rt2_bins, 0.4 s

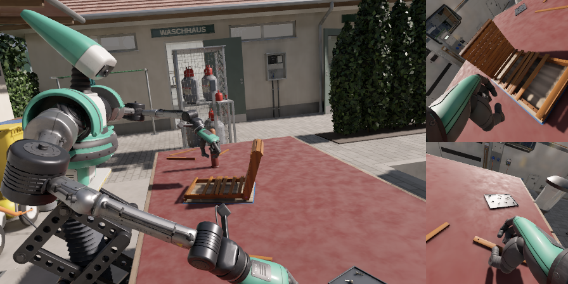R 507 -539 19, 11 36 -93, 95 -30 0, 12, tips 17 28 107, 17 66 108, 6 44 75, -10 41 66, -21 39 60. L 490 215 112, 0 -1 -100, -76 65 -1, 7, tips 17 -31 106, 18 -63 108, 6 -44 74, -10 -40 66, -21 -39 60. Base. Camera 357 -1045 481, 11 97 -22, 99 -14 -9

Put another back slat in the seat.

0 128 128 127 128 128 128 222 128 128 128 128 128 128 128 128 128 128 128 128 128 128 128 128 129 128 129 127 128 234 128 128 128 128 128 128 128 128 128 128 128 128 128 128 128 128 128 128
